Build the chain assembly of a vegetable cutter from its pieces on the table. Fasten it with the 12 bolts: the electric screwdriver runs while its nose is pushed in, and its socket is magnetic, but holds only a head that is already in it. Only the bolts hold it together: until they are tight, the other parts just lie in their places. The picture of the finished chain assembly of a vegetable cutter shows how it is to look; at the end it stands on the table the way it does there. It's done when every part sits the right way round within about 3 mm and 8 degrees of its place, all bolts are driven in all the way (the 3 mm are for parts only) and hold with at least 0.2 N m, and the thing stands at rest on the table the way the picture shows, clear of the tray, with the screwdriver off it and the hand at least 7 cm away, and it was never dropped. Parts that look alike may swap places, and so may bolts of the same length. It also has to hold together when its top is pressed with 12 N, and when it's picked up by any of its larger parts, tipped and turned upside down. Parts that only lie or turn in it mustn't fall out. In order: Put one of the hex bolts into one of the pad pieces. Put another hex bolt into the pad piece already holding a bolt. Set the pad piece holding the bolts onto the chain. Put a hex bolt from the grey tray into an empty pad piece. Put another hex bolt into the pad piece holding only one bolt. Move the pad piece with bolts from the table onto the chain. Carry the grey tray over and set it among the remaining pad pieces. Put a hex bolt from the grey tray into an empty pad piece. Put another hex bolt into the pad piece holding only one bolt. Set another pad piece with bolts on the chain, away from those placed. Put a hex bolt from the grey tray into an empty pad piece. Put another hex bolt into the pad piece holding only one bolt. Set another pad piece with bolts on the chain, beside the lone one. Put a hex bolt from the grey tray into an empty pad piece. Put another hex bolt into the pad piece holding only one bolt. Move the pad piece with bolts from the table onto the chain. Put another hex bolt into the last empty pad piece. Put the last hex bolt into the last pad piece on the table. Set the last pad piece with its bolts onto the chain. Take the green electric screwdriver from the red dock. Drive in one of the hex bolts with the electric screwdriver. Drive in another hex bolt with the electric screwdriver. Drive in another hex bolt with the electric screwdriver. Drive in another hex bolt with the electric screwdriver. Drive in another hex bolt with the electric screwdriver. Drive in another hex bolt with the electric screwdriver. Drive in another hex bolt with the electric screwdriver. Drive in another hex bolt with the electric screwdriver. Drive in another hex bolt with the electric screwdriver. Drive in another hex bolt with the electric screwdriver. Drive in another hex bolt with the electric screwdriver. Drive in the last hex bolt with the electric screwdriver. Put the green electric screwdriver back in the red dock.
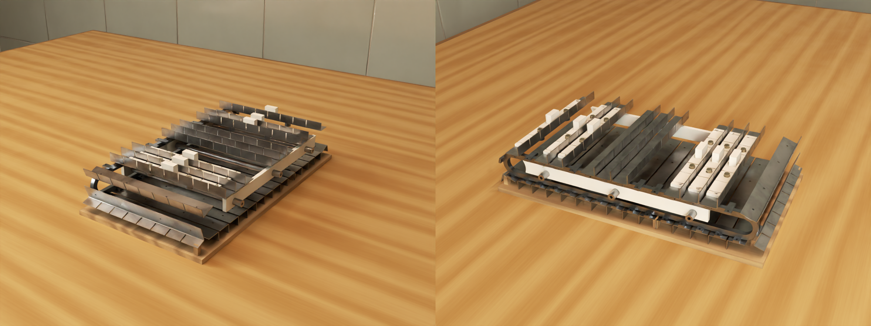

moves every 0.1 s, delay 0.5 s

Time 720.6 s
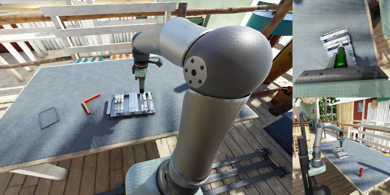C547 R492602367499600500488500401027e525519286

hold
R500504500
hold
hold
hold
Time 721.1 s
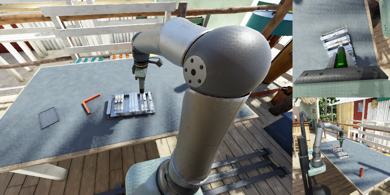C547 R492602367499600500488500401027e525519286

hold
hold
R500504500
hold
hold
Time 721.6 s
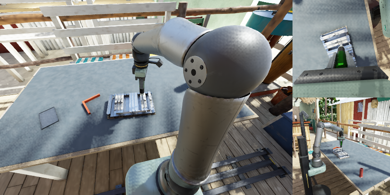C547 R492602367499600500488500401027e525519286

hold
hold
hold
hold
hold
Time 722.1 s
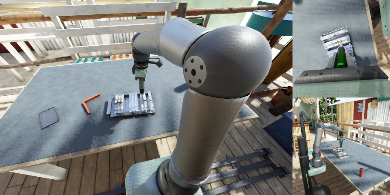C547 R492602367499600500489500401027e525519286

hold
hold
hold
hold
hold
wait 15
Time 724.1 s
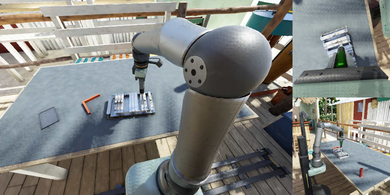C547 R492602367499600500488500401027e525519286

hold
hold
hold
hold
hold
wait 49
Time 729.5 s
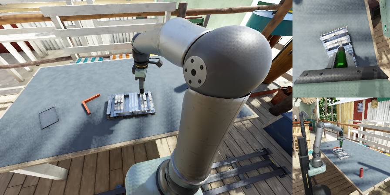C547 R492602367499600500488500401027e525519286

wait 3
R500502500
R500498500
R501492500
R502485500
R505480500
R511490501
R514501502
R509507502
R503507501
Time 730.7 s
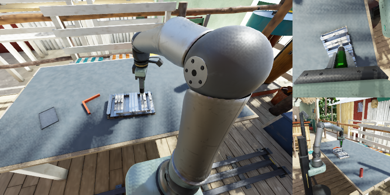C547 R492601366499600500488500401027e525519285

R501505499
R500502499
R500501500
R499502500
R500503500
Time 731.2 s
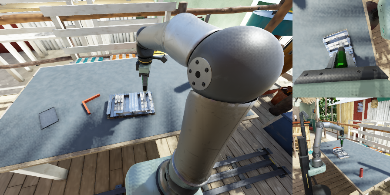C547 R497598367499600500488500401027e526519284

R500503500
R500504500
R500505501
R500506501
R500506500
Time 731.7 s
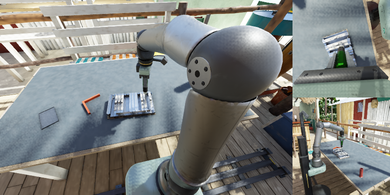C547 R497600367499600500488500401027e526519284

R500505500
hold
hold
hold
R500504500
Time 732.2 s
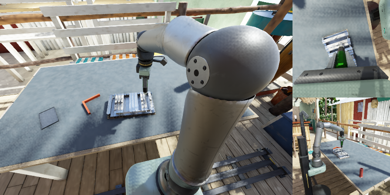C547 R497601367499600500488500401027e525519285

hold
hold
hold
hold
hold
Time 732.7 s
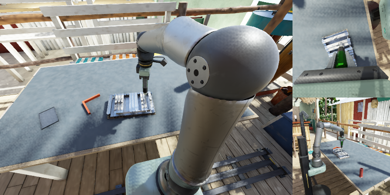C547 R497601367499600500488500401027e525519285

R500504500
hold
R500504500
hold
R500504500
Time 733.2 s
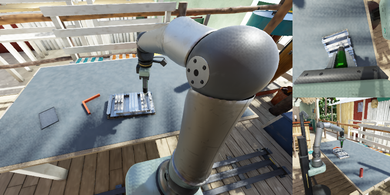C547 R497601367499600500488500401027e525519285

hold
R500504500
hold
R500504500
hold
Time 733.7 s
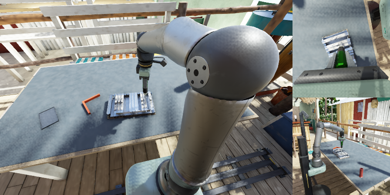C547 R497602367499600500488500401027e525519285

R500504500
hold
R500504500
R500504501
hold
